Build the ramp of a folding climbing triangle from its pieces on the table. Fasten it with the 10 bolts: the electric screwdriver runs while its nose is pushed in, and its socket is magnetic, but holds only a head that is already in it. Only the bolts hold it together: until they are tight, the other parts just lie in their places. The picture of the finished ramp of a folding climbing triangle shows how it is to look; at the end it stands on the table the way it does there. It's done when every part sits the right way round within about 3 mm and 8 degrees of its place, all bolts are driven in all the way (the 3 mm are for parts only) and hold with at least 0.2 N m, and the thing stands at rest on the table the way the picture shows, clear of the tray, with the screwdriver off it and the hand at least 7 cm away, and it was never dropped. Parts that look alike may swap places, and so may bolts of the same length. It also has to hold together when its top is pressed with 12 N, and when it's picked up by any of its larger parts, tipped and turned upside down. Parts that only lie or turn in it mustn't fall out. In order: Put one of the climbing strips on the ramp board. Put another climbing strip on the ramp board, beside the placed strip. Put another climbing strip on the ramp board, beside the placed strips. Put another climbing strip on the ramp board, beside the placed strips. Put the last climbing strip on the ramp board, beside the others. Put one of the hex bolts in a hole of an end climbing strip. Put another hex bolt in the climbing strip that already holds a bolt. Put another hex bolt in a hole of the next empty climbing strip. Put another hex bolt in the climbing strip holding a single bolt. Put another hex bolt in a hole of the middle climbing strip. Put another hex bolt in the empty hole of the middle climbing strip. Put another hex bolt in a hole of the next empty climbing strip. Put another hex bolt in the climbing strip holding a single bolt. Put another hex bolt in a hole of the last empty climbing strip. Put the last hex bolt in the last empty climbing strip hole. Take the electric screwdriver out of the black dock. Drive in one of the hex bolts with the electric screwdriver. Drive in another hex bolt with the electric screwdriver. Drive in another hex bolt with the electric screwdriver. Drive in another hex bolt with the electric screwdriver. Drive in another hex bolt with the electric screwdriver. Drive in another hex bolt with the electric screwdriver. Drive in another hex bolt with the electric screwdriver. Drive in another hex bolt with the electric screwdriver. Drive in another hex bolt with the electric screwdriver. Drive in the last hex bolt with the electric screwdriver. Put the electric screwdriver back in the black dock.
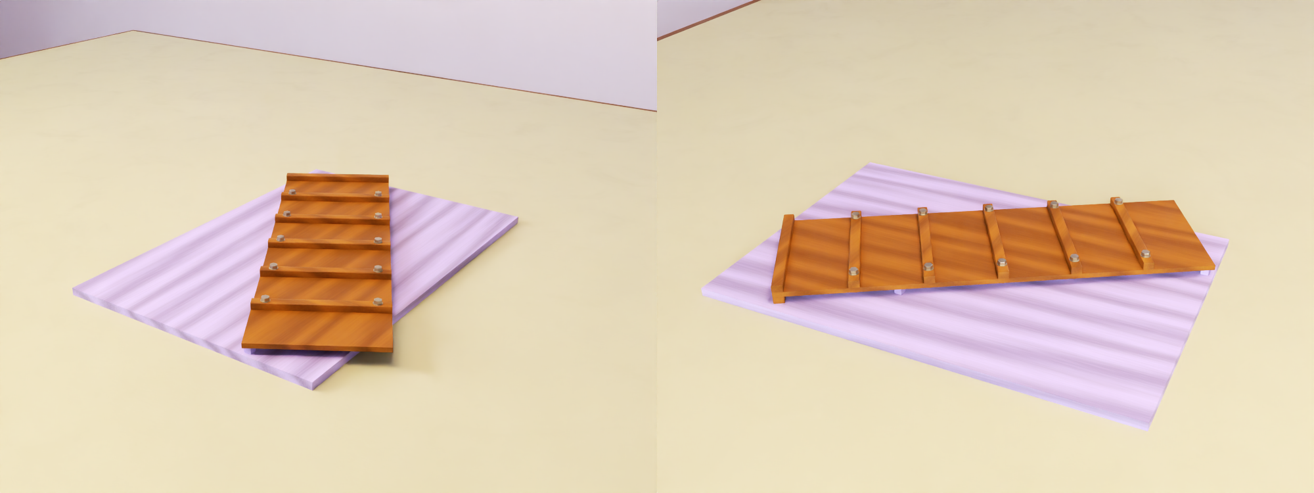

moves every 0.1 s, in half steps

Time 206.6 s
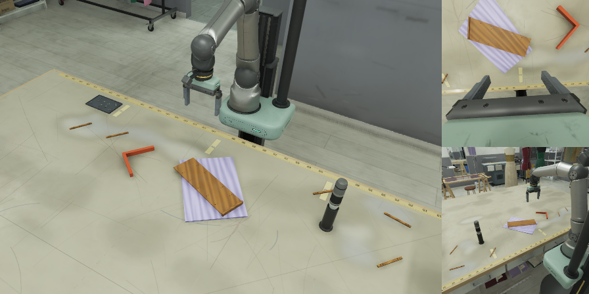C540 R491685521500600500411500547110e529616603

hold
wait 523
R489508505
R472522513
R455536521496494502500
R443546525487484507500
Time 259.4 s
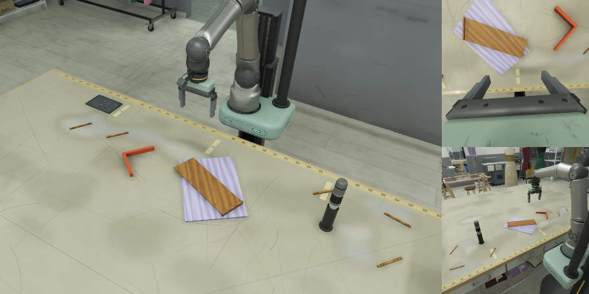C540 R486690523500600499411500545110e527616603

R438548529481478508500
R438546527479474508500
R441544525479474508500
R440544529479474508500
R438544529477474507500
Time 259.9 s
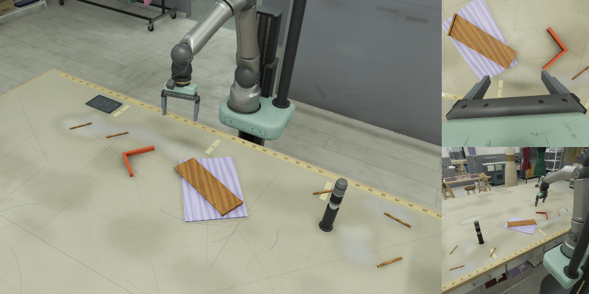C540 R469703531496598480403500522110e526615609

R440544529477474505500
R442544527477474503500
R440544527478474501500
R440546529478474501500
R444546529476472499500
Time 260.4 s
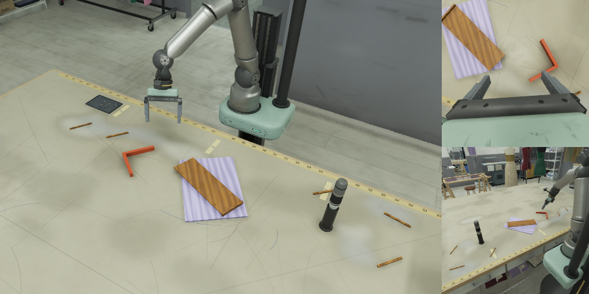C540 R452715539501591458400501498110e516617608

R446546530476472499500
R444548531476474497500
R442548529478474497500
R440548529478472495500
R444548528478474495500
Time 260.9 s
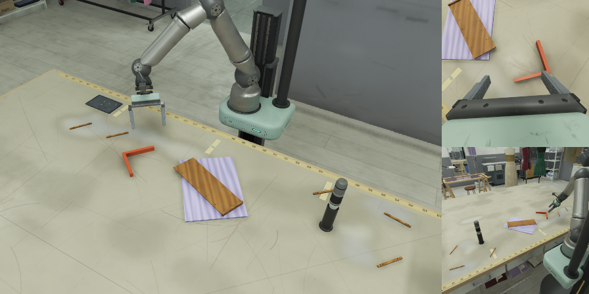C540 R437728547518580442404501472110e493626607

R446550528479476493500
R457548525485480494500
R468546518490490497500
R483532510496496500500
R492516503
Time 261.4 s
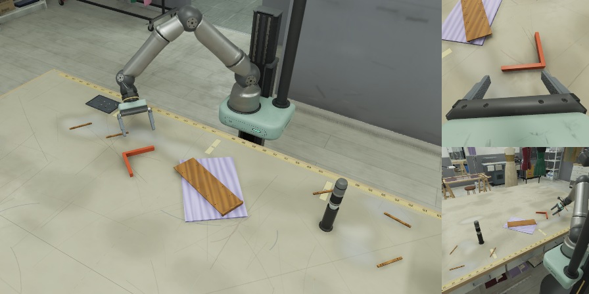C540 R426740553530571436409500458110e474640609

R498502500500500500500
hold
R500500500
hold
B500498500
B500488500
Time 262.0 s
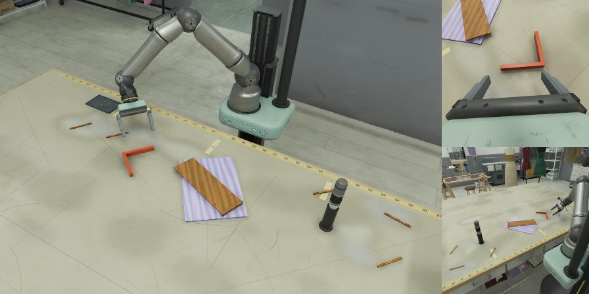C540 R425741553530571436409500458110e474640609

B500473500
B500459500
B499451500
B499450500
B500457500
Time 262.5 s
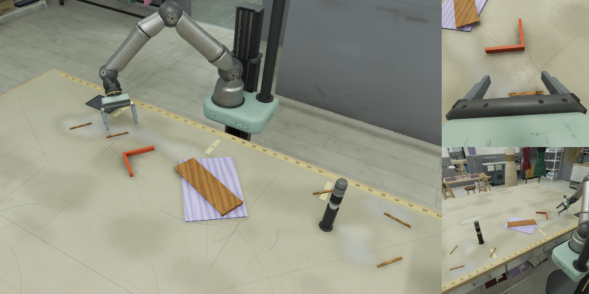C540 R404741564530571436409500458110e455640619

B500471500
B500488500
hold
hold
hold
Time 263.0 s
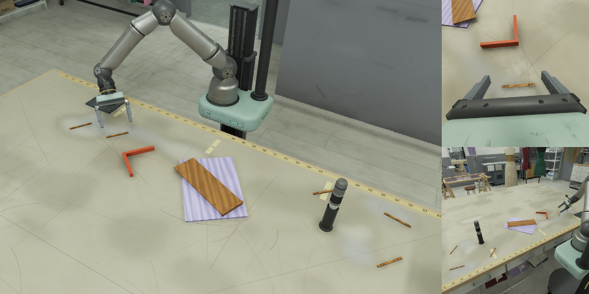C540 R400741566530571436409500458110e448640623

hold
hold
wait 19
R500504500
R496524500
R494542499
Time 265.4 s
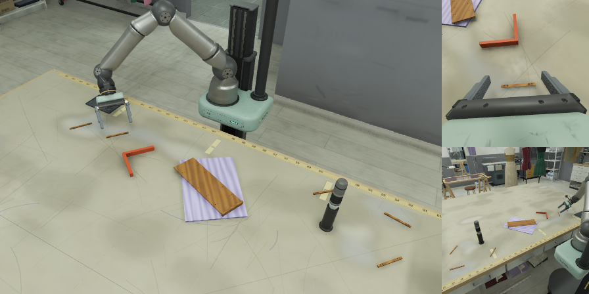C540 R400743566530571436409500458110e447641623

R494548499
R496546500
R498538500
R500526500
R500514500
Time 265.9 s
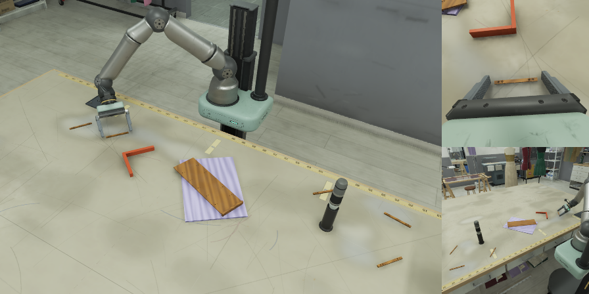C540 R399754566530571436409500458110e441647622

R500508500
hold
hold
hold
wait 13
R502500500500500500478
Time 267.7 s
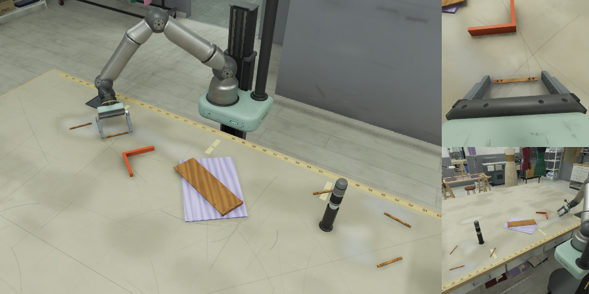C540 R399755566530571436409500458108e441648622

hold
hold
hold
R500502498500500500491
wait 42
R500500500
R500484498502500500500
R502462496504498500500
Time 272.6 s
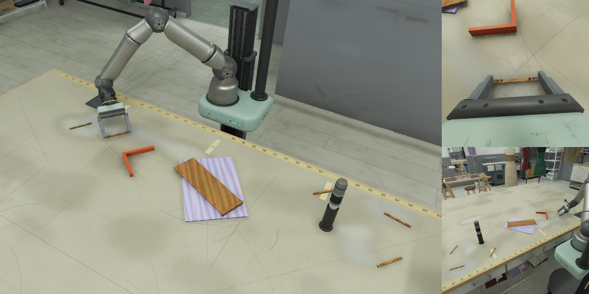C540 R399753566530571436409500458096e442647622

R503454492513492506500
R503462490523488511500
R508472487526484515500
R510476485528484516500
R510480483528484517500
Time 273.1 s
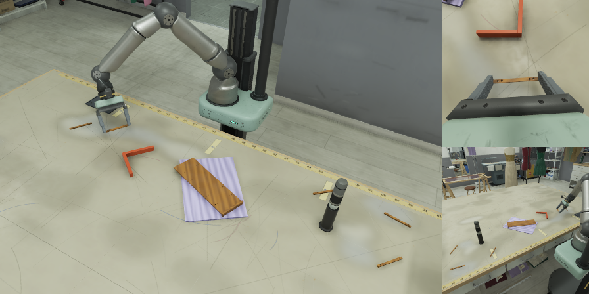C540 R401744563528585455415500448096e452639614

R511482479528484517500
R511484477526484517500
R513488475526484519500
R513492475526484521500
R513494475526484521500
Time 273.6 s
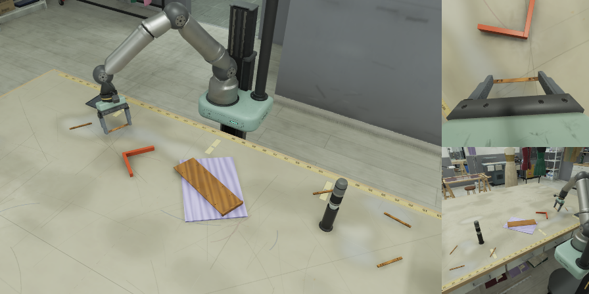C540 R404740557516597481424500435096e463635604

R511496475524484521500
R513496473523484523500
R513498473523484523500
R513500473523484525500
R513502473521484525500
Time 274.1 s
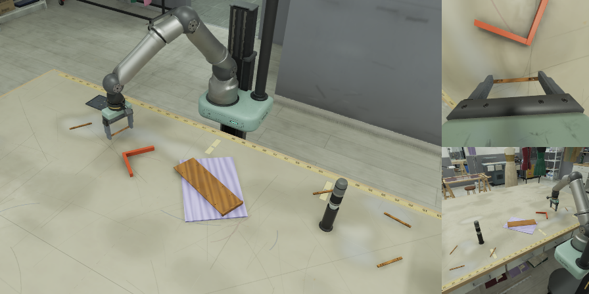C540 R407739550496600504434500425096e473635593

R515502474521484525500e548506455
R513504473521484527500
R514506471519484526500
R513506473517484526500
R511504475517484528500
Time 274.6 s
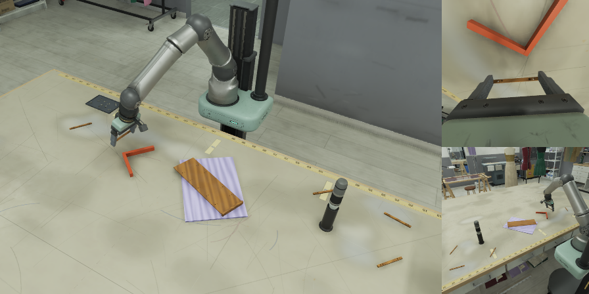C540 R411740543470593519447500415096e486637582

R511506475517484528500
R511510475517484528500
R513514477515484530500
R513516477513484530500
R511524477511486526500
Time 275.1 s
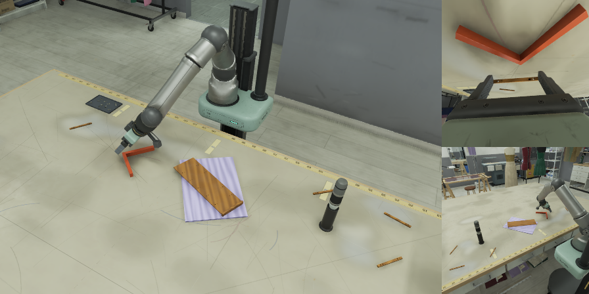C540 R414743536442578525460500408096e501643570

R509536477510490519500
R506540483505494513500
R503536492
R502524498500500500500
hold
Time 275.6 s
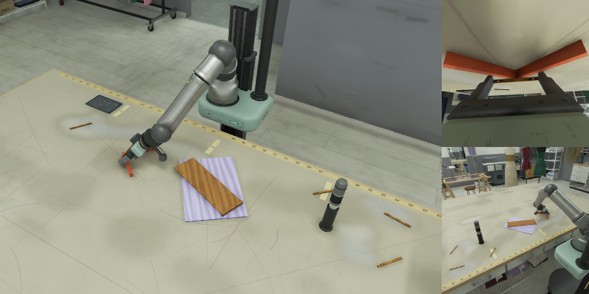C540 R416752532434570525465501406096e507652562

R500502500
hold
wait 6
R500502500500500500514
hold
hold
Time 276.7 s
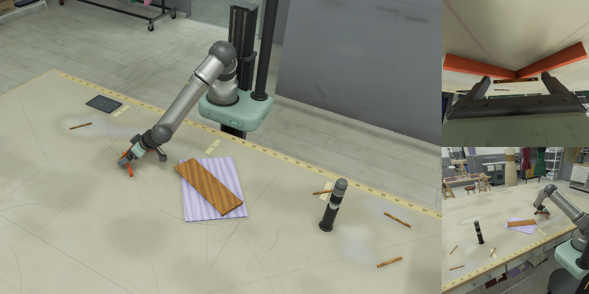C540 R416752532434570525465500406110e507652562

hold
R500500500498500496500
R498498500496500485500
R496498502491500475500
R494498503487500470500
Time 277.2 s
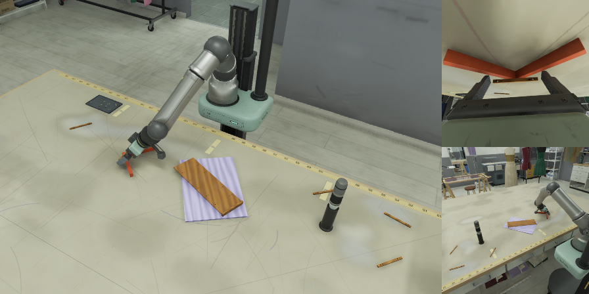C540 R415752532441578523465501406110e501648566

R496500503488500468500
R498500502488500466500
R498500502488500466500e437482541
R496498502486500466500
R498500500486500466500
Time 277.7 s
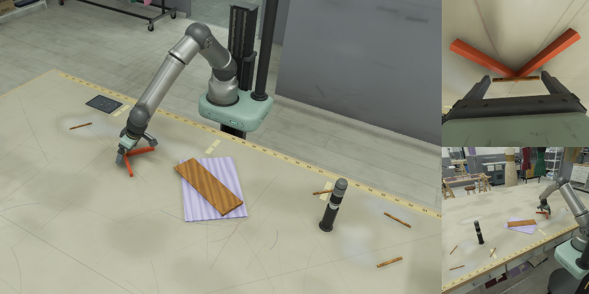C540 R415752533468594513465501406110e483642578

R498500502488500466500
R500502500488500466500
R498502500486500466500
R496502502486500466500
R498502502488500466500
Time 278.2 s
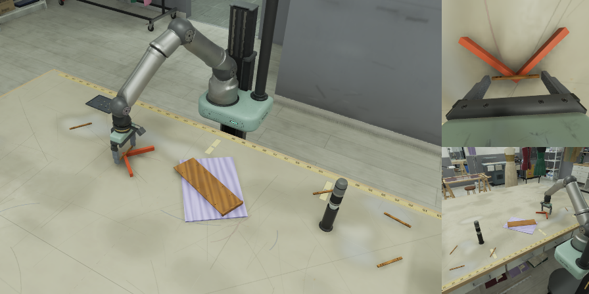C540 R414752533499600501465500406110e466643587

R500500500488502468500
R500502500488502468500
R498502502488500466500
R498502502486500466500
R498500500486500466500
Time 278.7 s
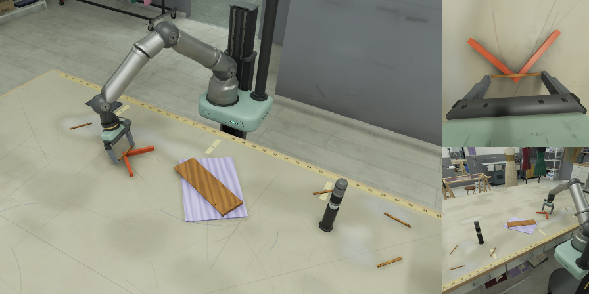C540 R414753533530595489465500406110e452651594

R500500500488500466500
R500502500488500466500
R500500500488500468500
R500502500488500468500
R500500502487500470500
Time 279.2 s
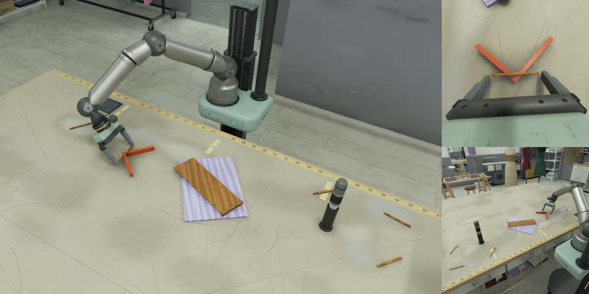C540 R414752533557579479465500406110e439663599

R498500502489500474500
R498500500494500485500
hold
hold
hold
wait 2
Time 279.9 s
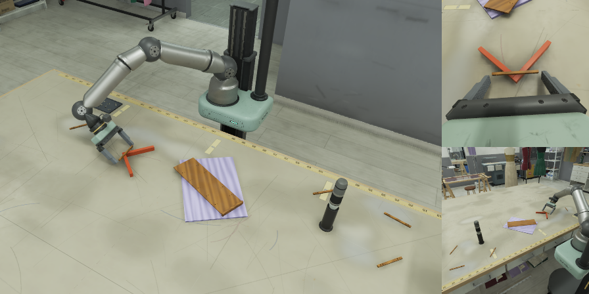C540 R413752533566571475465500406110e435669600

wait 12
R502500500
R502500498500502500500
hold
hold
R502500500500500500478
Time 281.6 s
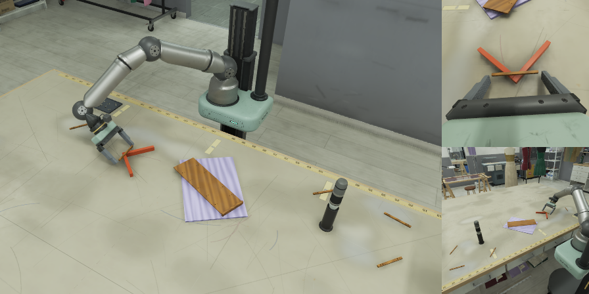C540 R414752533566571475464500407109e435669600

hold
hold
hold
R500500500500500500491
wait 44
R502490500
R508468497502500502500e517472496
R521454492503502508500
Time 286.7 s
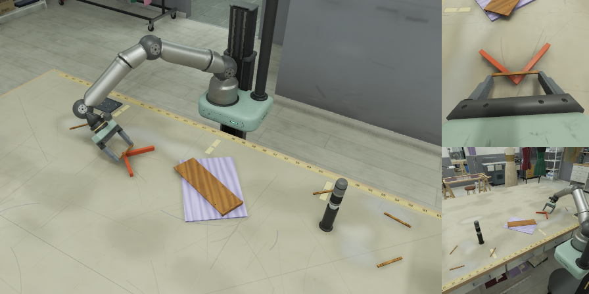C540 R415749533566571475464500407096e437666600

R537458490508506519500
R545470491513510526500
R546478489515510530500
R544484487514510532500
R544488485514510532500
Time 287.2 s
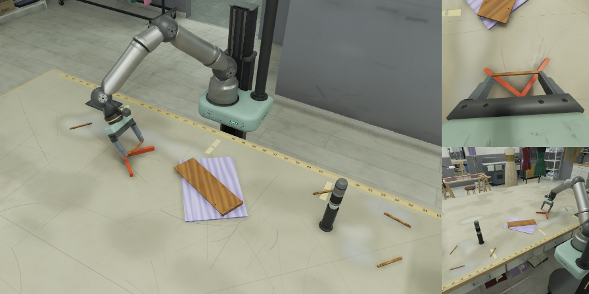C540 R426742530545587479456500410096e454645599

R546492483516512530500
R548496484516512530500
R548496484516510530500
R548494486518510530500
R548494486519512528500
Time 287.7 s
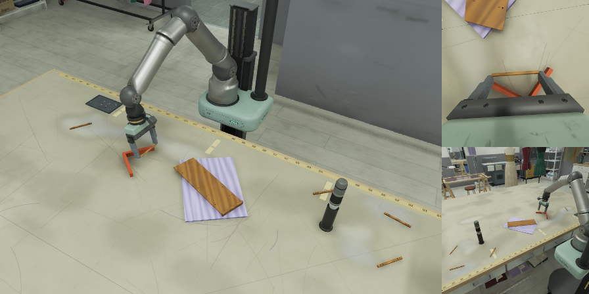C540 R439740526516598490447500415096e474634594

R548496488519512528500
R548500490521510529500
R550500488521510529500
R550498488521510527500
R550498488523512527500
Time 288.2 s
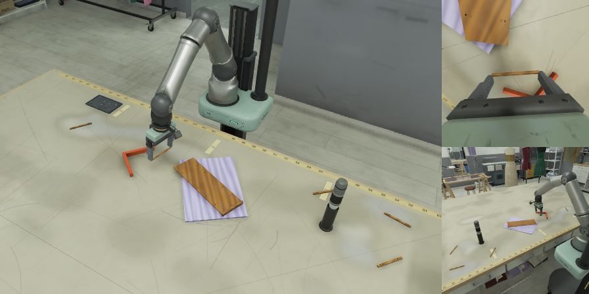C540 R453739522489599508438500421096e493632586

R550498488523512527500
R552498486523510527500
R552500488523510525500
R550502486523512525500
R548504486525512525500
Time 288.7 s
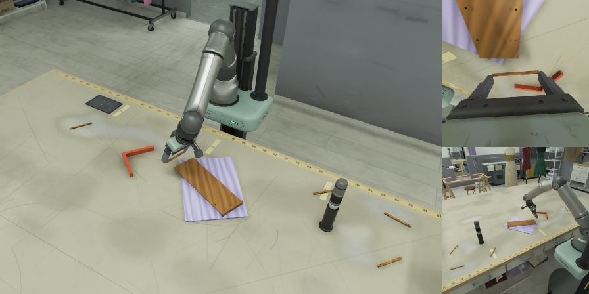C540 R467739519467589532430500428096e508639574

R550508486525510525500e555554448
R552514486525510523500
R552520486524510521500
R544528487518508516500
R529536491509504507500
